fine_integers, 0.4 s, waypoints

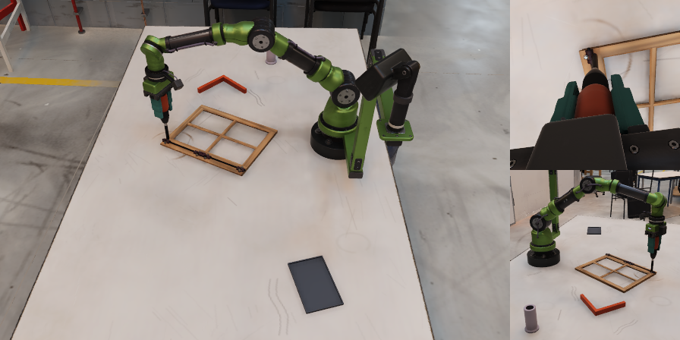R 559 15 135, 1 0 -100, -45 -89 -1, 37. Camera 219 1229 1043, 3 -72 -69, -100 -4 -1
55858,1498,13505,-30520,7290,-112,3720

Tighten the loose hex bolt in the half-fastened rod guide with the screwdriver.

55966,1302,13605,-30526,7288,-100,0
